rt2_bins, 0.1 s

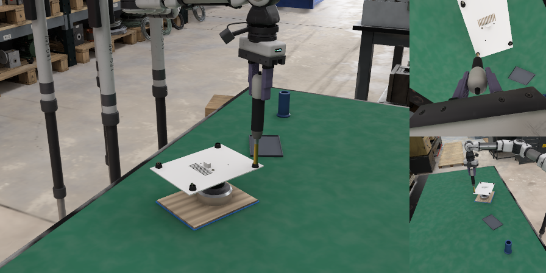R 737 -384 284, 0 -5 -100, -87 50 -3, 35. Base. Camera 1157 -1436 670, -43 81 -40, 88 47 -1

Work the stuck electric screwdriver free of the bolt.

0 128 128 128 128 128 128 198 128 128 128
